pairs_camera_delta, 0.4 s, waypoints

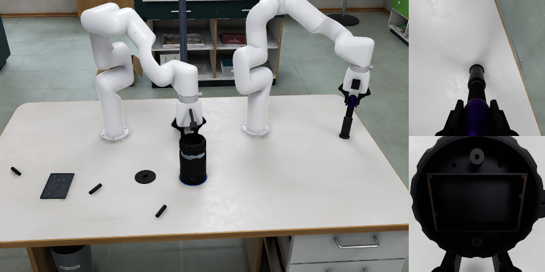R -60 -9 1728, 1 87 49, -97 12 -19, 40. L 649 -157 1909, 0 83 56, 93 20 -30, 35. Camera 1119, 0 -83 -56

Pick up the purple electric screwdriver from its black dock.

R: position x=-1 y=+7 z=+5 rotation rx=-0.2 ry=+0.0 rz=+0.0 grip=-39 | L: position x=+0 y=+0 z=+0 rotation rx=-0.1 ry=+0.0 rz=+0.0 grip=-35
